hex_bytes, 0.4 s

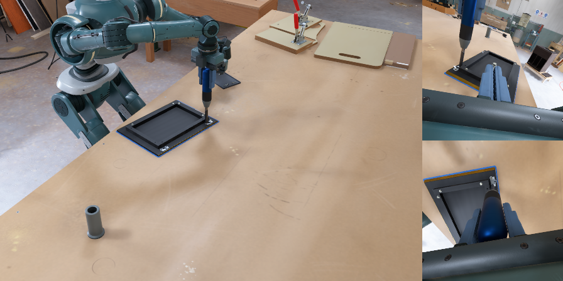R 1 810 1507, 0 100 -1, 78 0 -62, 35. L -12 871 1691, -39 4 -92, -92 -9 39, 2. Base. Camera 991, 1 58 82, 100 -2 0

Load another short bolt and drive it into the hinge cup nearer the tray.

800800800800800800FFE6BF7FB8786FE8258EBFF0800800800
